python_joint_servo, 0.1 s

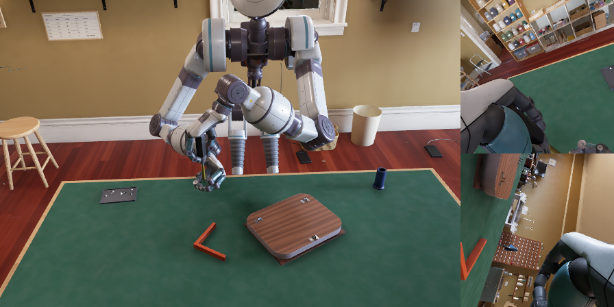R joints 18 34 -21 128 -38 -39 -8, 661 -252 930, 81 -56 -19, 59 77 25, 0, tips 24 49 133, 28 64 135, 9 55 83. L joints 82 2 -47 97 50 -93 6, 668 -235 1086, -1 1 -100, -47 88 1, 22, tips 25 -37 153, 34 -79 154, 8 -79 155. Torso joints 475. Base. Camera 1793 -144 1795, -85 0 -53, 2 100 -3
right.servo_j([0.315, 0.594, -0.365, 2.226, -0.672, -0.678, -0.141])
right.gripper.move(0.000)
right.move_thumb(0.024, 0.049, 0.133)
right.move_index(0.028, 0.064, 0.135)
right.move_middle(0.009, 0.055, 0.083)
left.servo_j([1.431, 0.033, -0.824, 1.692, 0.879, -1.616, 0.102])
left.gripper.move(0.022)
left.move_thumb(0.025, -0.037, 0.153)
left.move_index(0.034, -0.079, 0.154)
left.move_middle(0.008, -0.079, 0.155)
torso.move(0.475)
base.move(0.000, 0.000, 0.000)

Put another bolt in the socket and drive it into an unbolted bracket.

right.servo_j([0.309, 0.584, -0.361, 2.219, -0.700, -0.651, -0.131])
right.move_thumb(0.025, 0.052, 0.132)
right.move_index(0.029, 0.061, 0.133)
left.servo_j([1.402, 0.027, -0.849, 1.695, 0.850, -1.583, 0.098])
left.gripper.move(0.007)
left.move_thumb(0.025, -0.063, 0.144)
left.move_index(0.032, -0.067, 0.151)
left.move_middle(0.008, -0.066, 0.149)
